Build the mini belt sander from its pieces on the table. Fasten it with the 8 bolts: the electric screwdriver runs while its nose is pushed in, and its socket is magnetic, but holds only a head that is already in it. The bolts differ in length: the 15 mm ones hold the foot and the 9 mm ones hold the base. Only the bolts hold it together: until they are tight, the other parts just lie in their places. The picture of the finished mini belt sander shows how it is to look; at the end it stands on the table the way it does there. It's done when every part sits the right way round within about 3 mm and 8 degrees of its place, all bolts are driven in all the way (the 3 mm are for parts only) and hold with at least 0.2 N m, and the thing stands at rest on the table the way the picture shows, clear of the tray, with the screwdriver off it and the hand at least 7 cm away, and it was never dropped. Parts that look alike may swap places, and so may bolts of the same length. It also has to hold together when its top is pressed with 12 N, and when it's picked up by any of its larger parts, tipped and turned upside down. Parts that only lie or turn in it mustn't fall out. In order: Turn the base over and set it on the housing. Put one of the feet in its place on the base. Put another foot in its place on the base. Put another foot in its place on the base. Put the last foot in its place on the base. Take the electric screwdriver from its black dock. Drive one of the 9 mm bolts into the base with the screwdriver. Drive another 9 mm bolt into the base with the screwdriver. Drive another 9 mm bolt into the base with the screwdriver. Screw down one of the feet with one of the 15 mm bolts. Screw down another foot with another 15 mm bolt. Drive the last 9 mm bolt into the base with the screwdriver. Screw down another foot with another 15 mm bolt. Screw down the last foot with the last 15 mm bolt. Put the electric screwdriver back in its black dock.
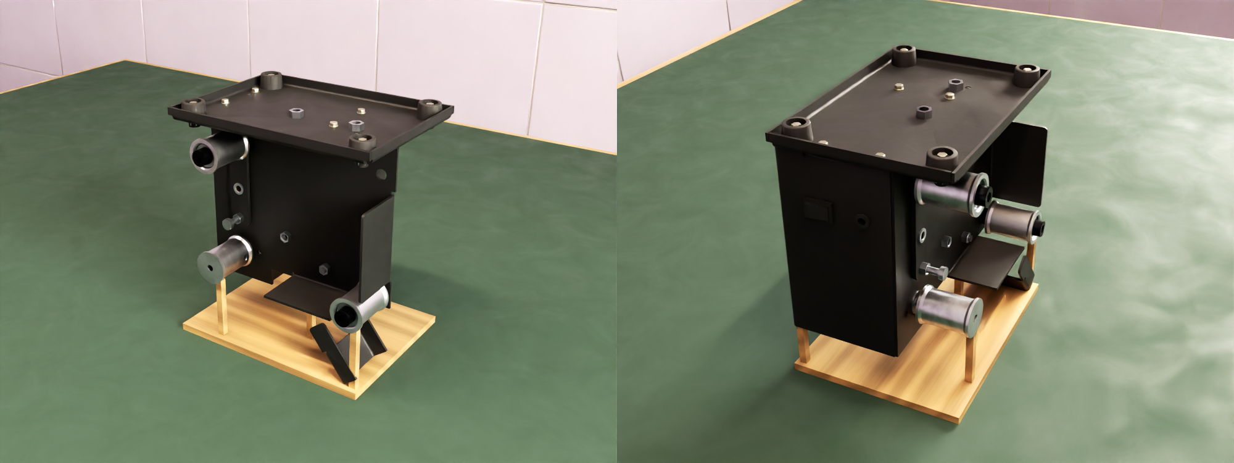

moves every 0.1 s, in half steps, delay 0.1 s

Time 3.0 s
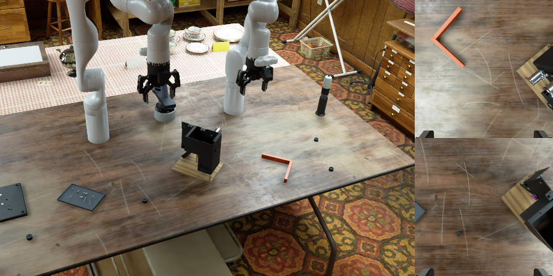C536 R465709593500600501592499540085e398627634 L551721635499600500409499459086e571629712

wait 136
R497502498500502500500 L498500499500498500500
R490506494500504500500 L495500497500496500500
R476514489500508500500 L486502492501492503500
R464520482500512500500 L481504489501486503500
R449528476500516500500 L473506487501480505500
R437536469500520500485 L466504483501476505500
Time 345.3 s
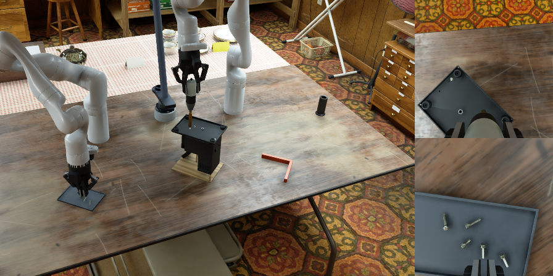C536 R398791559501600501598499478006e340668592 L491707610509595471405499468036e529629699

hold
hold
hold
hold
hold
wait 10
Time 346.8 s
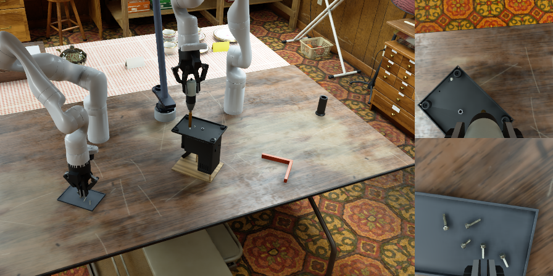C536 R398791559501600501598499478006e340668592 L491707610509595471405499468036e529629699

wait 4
R498504499 L500500500
R499508497 L500504500
R501512498 L500506500
R501510498 L500506500
R498510499 L500506500
R498510499 L502506501
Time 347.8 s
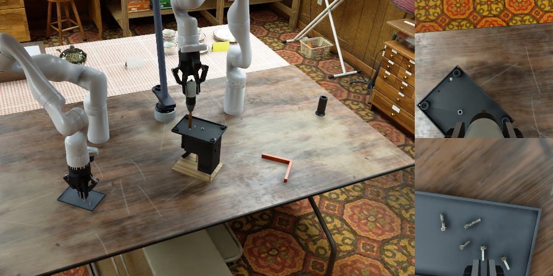C536 R398793559501600501598499478006e340669591 L491708610509595471405499468036e529629699

R500512500 L502506501
R498512499 L500504500
R498512499e497512494 L500502500
R498512499 L500504500
R500512500 L500504500
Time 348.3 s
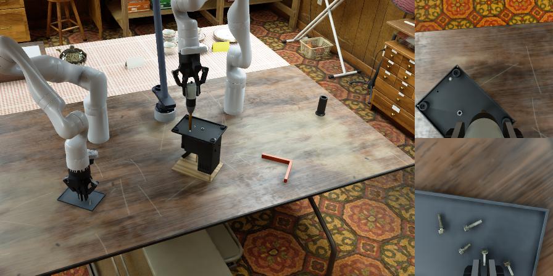C536 R398796558501600501598499478006e340672589 L492710610509595471405499468036e529629699

R500510500 L500504500
R501508498 L500504500
L500504500
L500504500
L500506500
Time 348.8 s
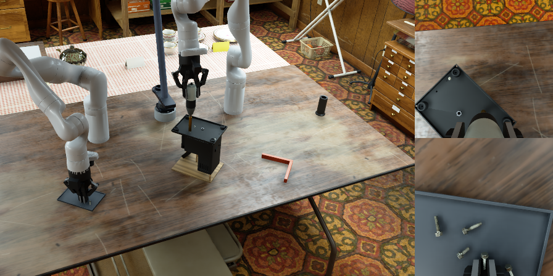C536 R398797558501600501598499478006e340672589 L491711610508595471405499468036e529629699

R501504498500502500495 L500510500
L500512500
R501506498500500500500 L500512500
L500512500
hold
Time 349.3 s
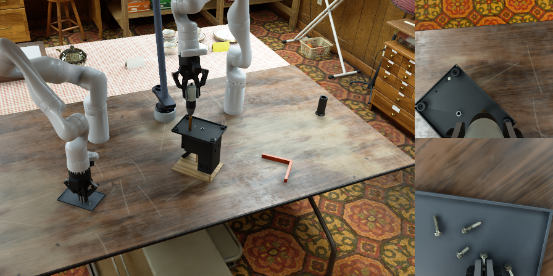C536 R398797558501600501597500478002e340672588 L491712610508595471405499468036e529629698

hold
L500512500
hold
hold
hold
